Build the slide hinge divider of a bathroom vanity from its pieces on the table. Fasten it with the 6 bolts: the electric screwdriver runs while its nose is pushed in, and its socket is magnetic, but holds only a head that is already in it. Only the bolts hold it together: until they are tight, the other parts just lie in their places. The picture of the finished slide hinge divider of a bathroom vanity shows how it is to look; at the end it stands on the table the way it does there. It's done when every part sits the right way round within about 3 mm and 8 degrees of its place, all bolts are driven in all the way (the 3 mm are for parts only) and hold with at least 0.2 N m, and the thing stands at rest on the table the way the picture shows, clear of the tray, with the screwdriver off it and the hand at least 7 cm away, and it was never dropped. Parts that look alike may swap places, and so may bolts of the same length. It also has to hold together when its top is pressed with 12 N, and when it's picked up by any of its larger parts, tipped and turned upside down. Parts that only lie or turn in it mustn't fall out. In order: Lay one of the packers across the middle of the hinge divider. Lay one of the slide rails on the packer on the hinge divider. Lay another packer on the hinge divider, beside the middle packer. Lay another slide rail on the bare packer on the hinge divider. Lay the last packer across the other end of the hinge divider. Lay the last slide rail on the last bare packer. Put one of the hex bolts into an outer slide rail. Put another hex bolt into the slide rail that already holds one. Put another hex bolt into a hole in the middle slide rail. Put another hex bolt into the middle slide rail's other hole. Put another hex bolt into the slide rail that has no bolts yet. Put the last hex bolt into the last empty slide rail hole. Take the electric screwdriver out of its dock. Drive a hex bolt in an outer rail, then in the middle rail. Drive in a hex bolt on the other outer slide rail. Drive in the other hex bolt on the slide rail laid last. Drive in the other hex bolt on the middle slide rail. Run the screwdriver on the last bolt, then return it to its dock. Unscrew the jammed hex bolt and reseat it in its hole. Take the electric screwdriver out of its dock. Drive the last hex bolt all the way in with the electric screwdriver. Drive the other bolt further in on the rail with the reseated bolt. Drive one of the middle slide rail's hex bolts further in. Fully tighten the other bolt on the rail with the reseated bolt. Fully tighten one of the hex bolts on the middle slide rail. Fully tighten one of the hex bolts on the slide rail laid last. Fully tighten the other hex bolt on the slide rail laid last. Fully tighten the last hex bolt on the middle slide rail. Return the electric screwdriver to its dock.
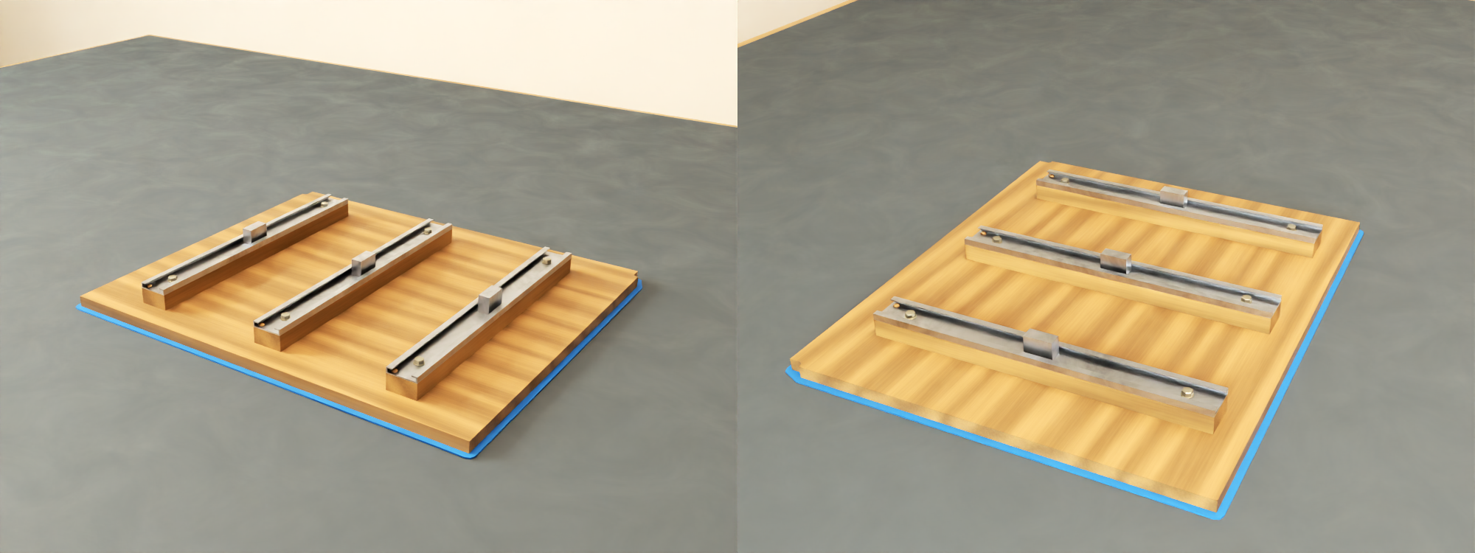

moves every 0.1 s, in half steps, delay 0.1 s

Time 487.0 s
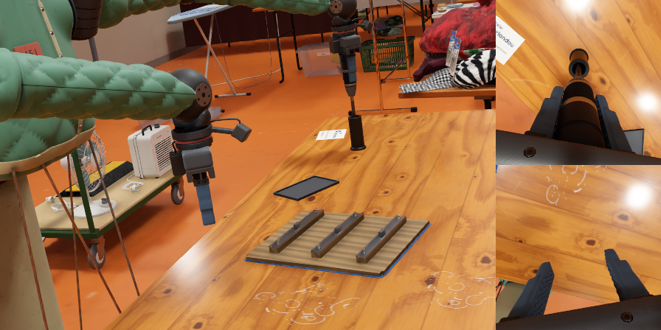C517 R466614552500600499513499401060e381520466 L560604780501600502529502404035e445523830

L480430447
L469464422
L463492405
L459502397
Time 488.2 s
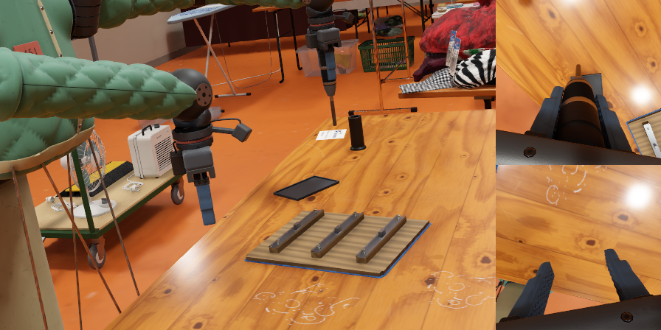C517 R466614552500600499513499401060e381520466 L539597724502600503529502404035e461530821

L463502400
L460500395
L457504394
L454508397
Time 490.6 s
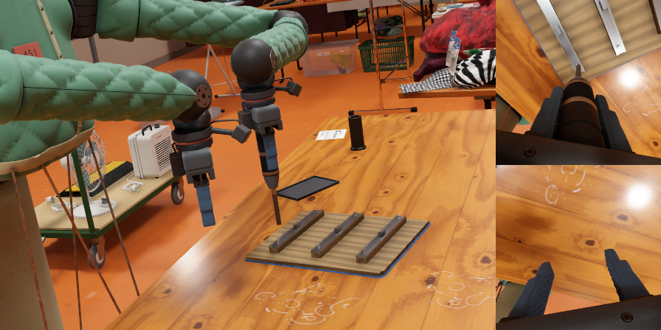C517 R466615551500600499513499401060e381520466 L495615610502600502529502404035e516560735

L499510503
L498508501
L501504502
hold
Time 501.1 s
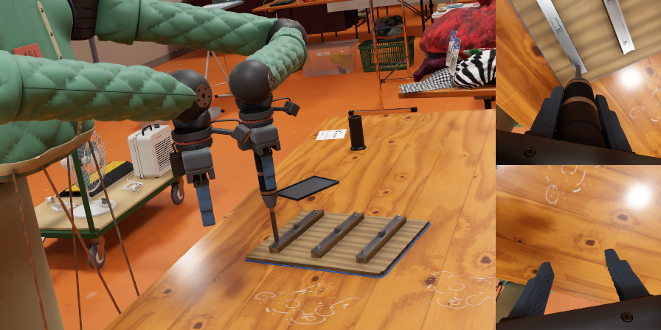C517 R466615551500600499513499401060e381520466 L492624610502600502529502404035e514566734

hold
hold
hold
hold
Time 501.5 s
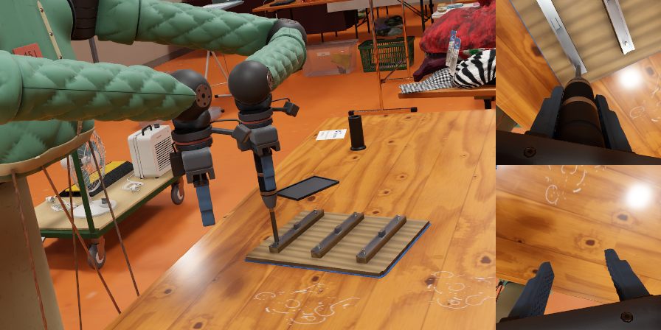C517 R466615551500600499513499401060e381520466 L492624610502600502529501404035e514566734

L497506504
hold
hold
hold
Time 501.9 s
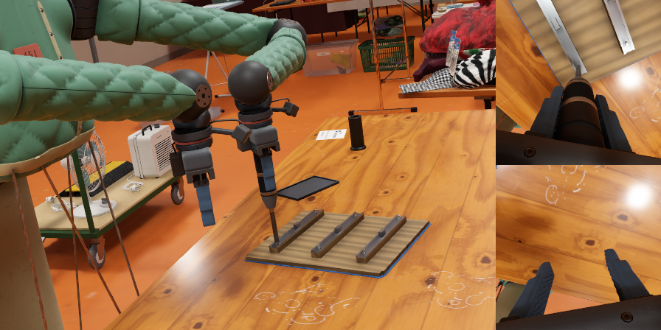C517 R466615551500600499513499401060e381520466 L492624610502600502529501404035e514566734

L499506503
hold
hold
L499506503
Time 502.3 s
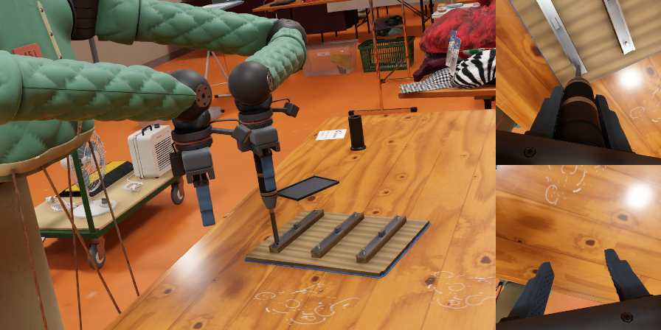C517 R466615551500600499513499401060e381520466 L492625610502600502529501404035e514566734

hold
hold
L499508503
hold
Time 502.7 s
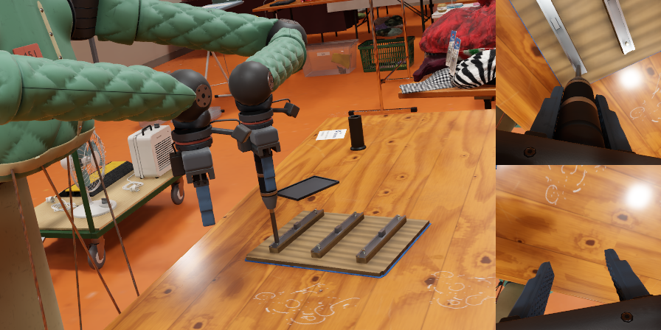C517 R466615551500600499513499401060e381520466 L492625610502600502529502404035e514566734

hold
hold
hold
hold
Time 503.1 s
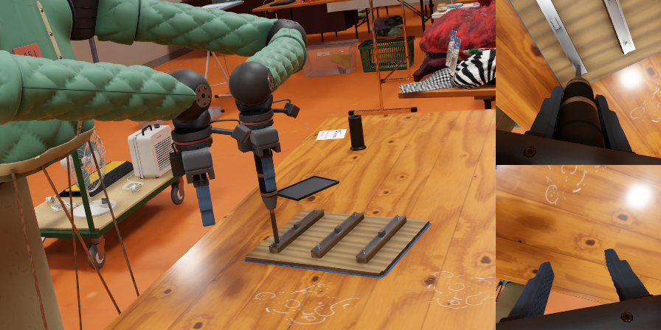C517 R466615551500600499513499401060e381520466 L492625610502600502529502404035e514566734

hold
hold
L497506504
hold
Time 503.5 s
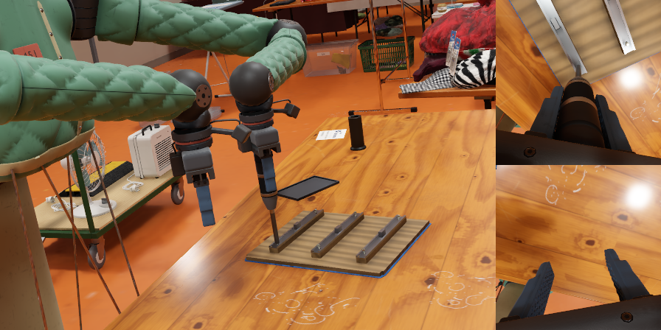C517 R466615551500600499513499401060e381520466 L492625610502600502529502404035e514566734

L497496504
L499480503e504488495
L510462497
L527446486
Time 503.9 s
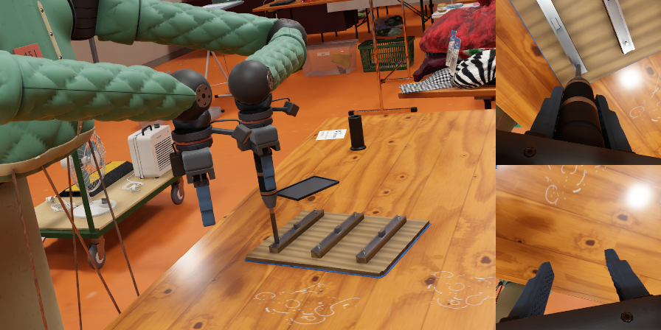C517 R466615551500600499513499401060e381520466 L492624610502600502529501404035e514565734

L547456474
L569476463
L572492461e509490460
L566496466
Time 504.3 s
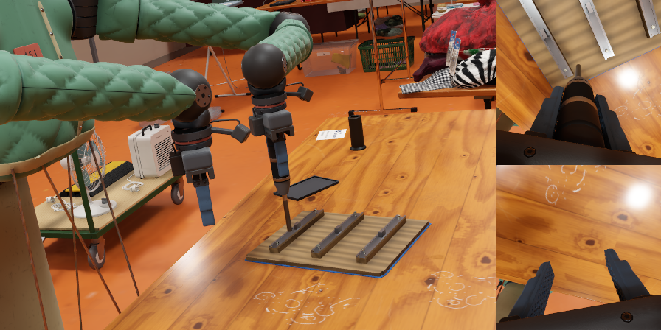C517 R466614551500600499513499401060e381520466 L502616604502600502529502404035e517561730

L548498475
L532498484
L520498490
L511500495
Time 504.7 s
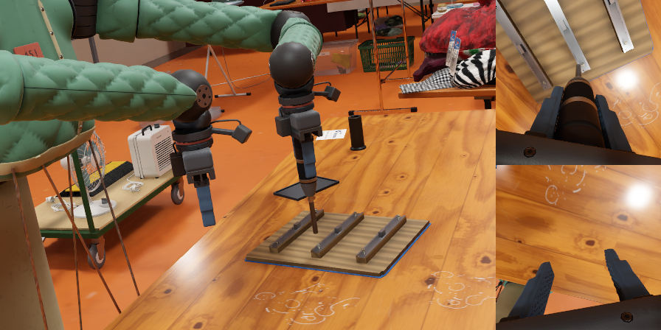C517 R466615551500600499513499401060e381520466 L514617598502600502529502404035e518560725

L504504500
L501506502
hold
hold
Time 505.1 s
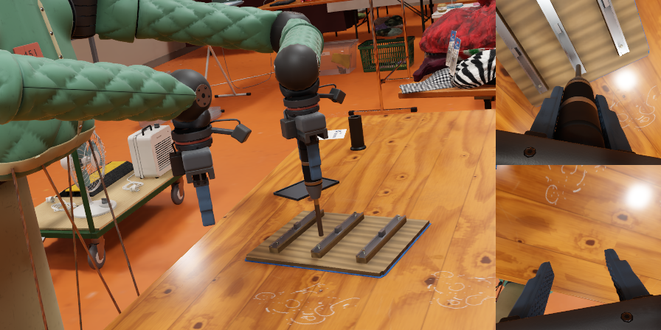C517 R466614551500600499513499401060e381520466 L515619597502600502529502404035e517560724

hold
hold
L499496503
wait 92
L496498502
L493500499
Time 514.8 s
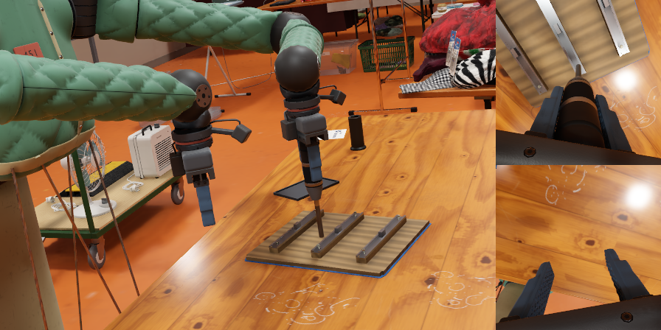C517 R466615551500600499513499401060e381520466 L515619597502600502529502404035e517561724

L490504498
L490504498
L491504500
L491504500
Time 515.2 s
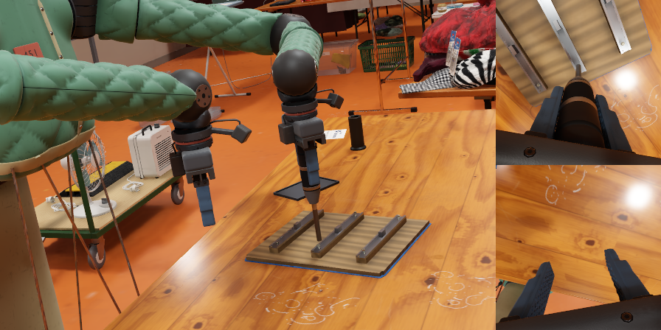C517 R466615551500600499513499401060e381520466 L514620596502600502529502404035e517562723

L494504501
L496504502
L500504504
L500502504
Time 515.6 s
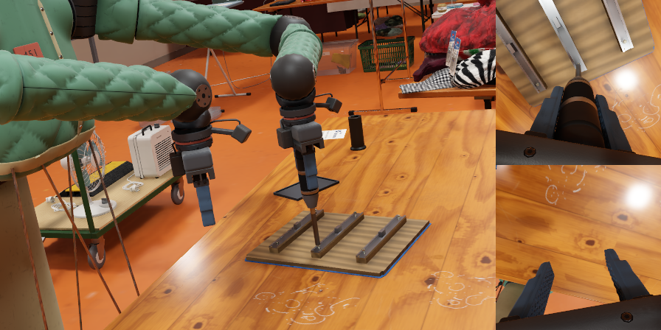C517 R466615551500600499513499401060e381520466 L513622596502600502529502404035e517563723

L500502504
L499502503
L499504503e501502493
L500504504
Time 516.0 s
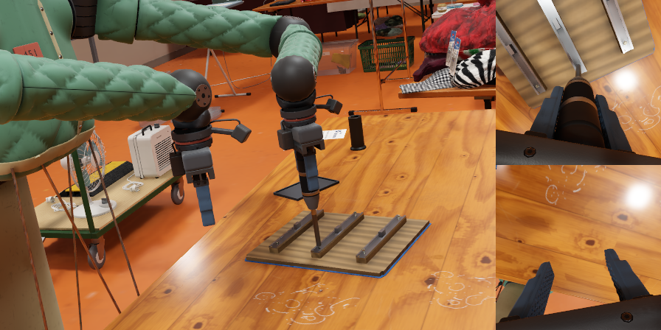C517 R466614551500600499513499401060e381520466 L513623596502600502529501404035e517563723

L502504504
L500506504
L499506503
hold
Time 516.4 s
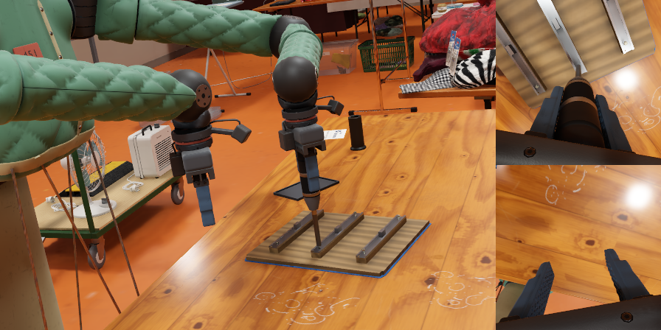C517 R466615551500600499513499401060e381520466 L513624596502600502529501404035e517563723

hold
L499506503
hold
hold
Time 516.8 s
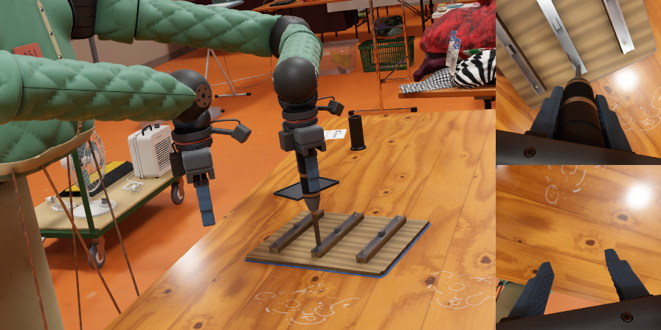C517 R466615551500600499513499401060e381520466 L513624596502600502529502404035e517563723

hold
L497506504
hold
hold
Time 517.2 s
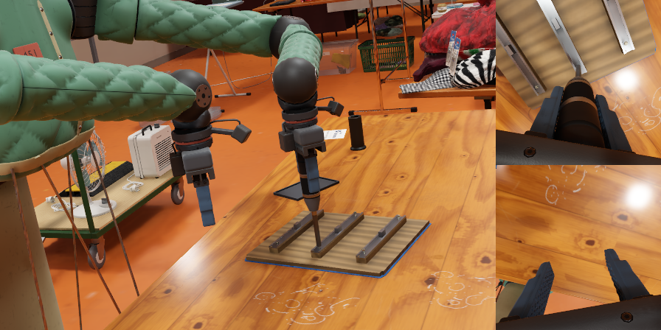C517 R466615551500600499513499401060e381520466 L513624596502600502529501404035e517563723

L500506504
hold
hold
L499506503
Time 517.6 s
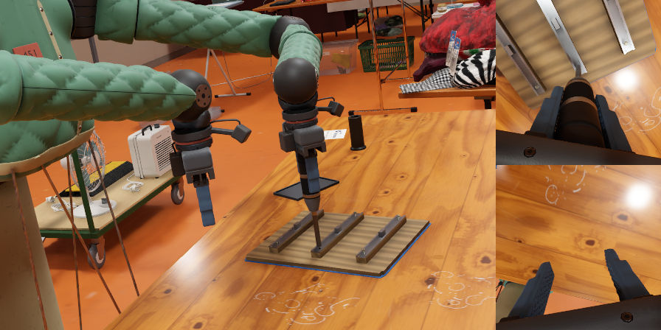C517 R466615551500600499513499401060e381520466 L514624596502600502529501404035e517563723

hold
L499506503
hold
L497506504
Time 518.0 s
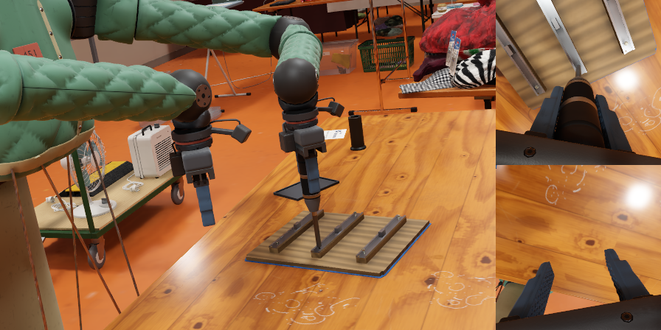C517 R466615551500600499513499401060e381520466 L514624596501600502529502404035e517563723

hold
hold
hold
L499506503
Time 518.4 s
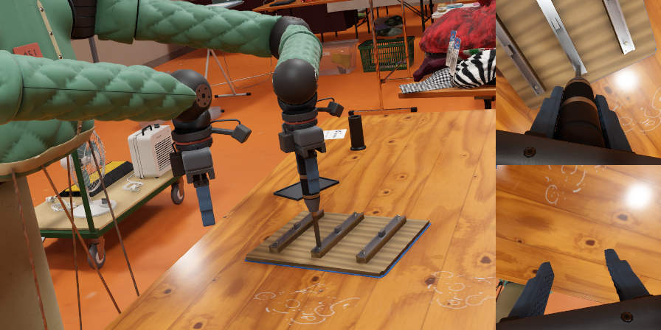C517 R466615551500600499513499401060e381520466 L513624596502600502529501404035e517563723

hold
L497506504
hold
hold
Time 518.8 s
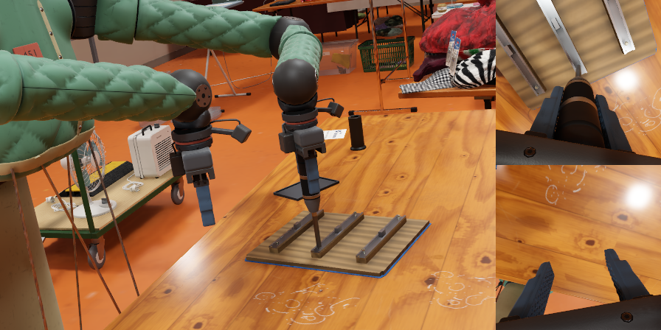C517 R466615551500600499513499401060e381520466 L513625596502600502529501404035e517563723

L499506503
hold
hold
L499506503
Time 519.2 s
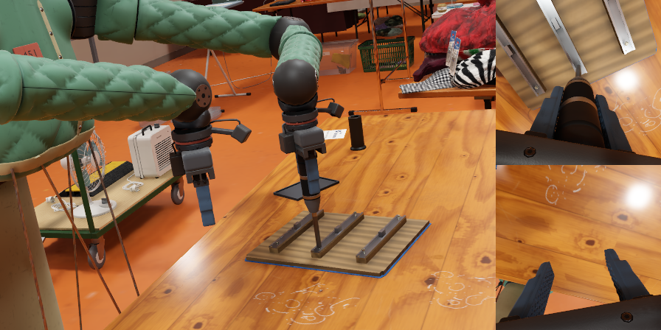C517 R466614551500600499513499401060e381520466 L513625596502600502529502404035e517564723

hold
hold
L499506503
hold
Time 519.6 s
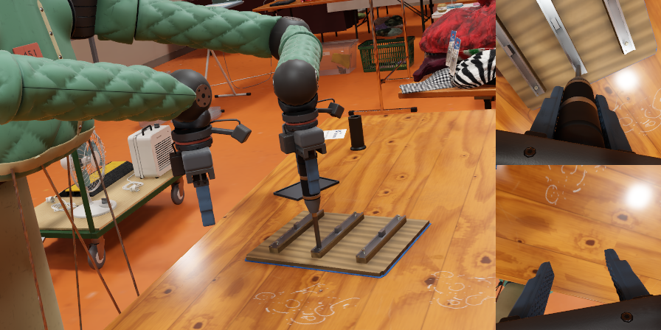C517 R466614551500600499513499401060e381520466 L513625596502600502529502404035e517564723

hold
hold
hold
L499502503
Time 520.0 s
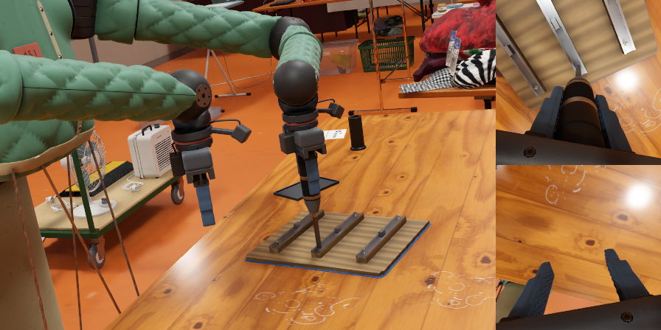C517 R466615551500600499513499401060e381520466 L513625596502600502529502404035e517564723

L500488504
L504472503
L517460494
L533452481
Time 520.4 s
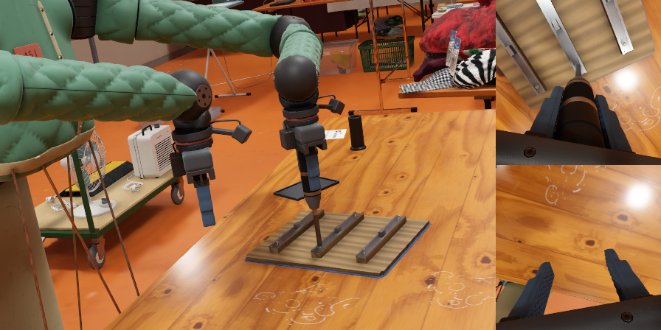C517 R466615551500600499513499401060e381520466 L514622596502600502529502404035e517563723

L556466469e510480457
L572484461
L570494462
L558496468
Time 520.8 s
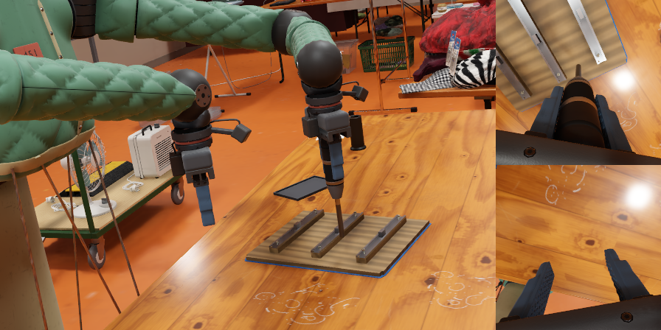C517 R466614551500600499513499401060e381520466 L527617588501600503529502404035e519559716

L543494478e503494462
L528494488
L516496496
L508502498
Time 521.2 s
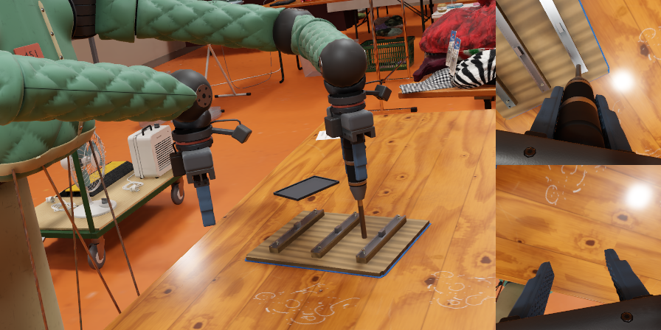C517 R466615551500600499513499401060e381520466 L536617584502600502529502404035e519557710

L504504498
L500504500
hold
hold
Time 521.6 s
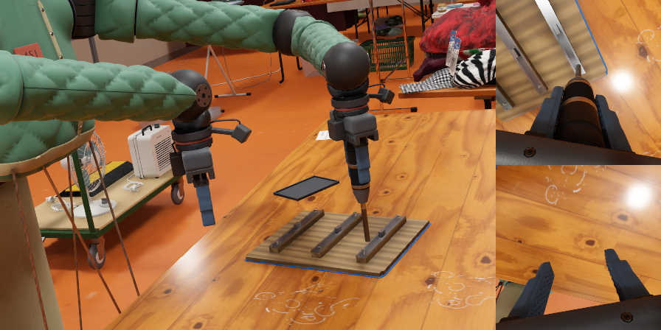C517 R466615551500600499513499401060e381520466 L537619583502600502529502404035e519558709

hold
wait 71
L496496502
L494500501
L491502500
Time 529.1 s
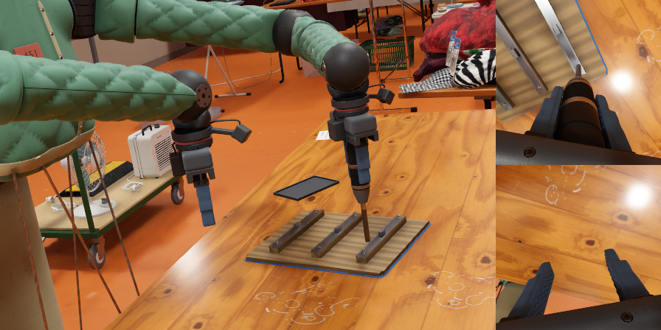C517 R466615551500600499513499401060e381520466 L536619583502600502529502404035e519558709

L491504500
L489504501
L490504503
L493504504
